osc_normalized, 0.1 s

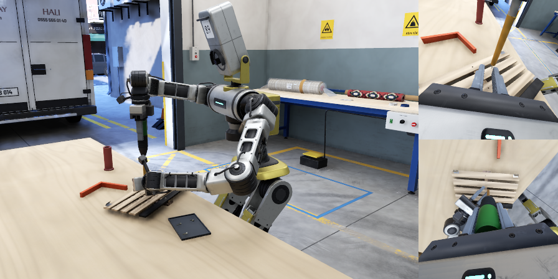R 428 6 1009, 0 1 -100, -50 -87 0, 37. L 434 23 825, 1 -93 -38, -100 0 0, 18. Base. Camera 666 1271 1306, -36 -90 -24, -93 37 -1

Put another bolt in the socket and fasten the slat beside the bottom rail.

[-0.046, 0.068, -0.034, 0.000, 0.000, 0.000, 1.00, -0.047, 0.061, -0.027, 0.077, -0.002, -0.005, 0.68, 0.000, 0.000, 0.000]
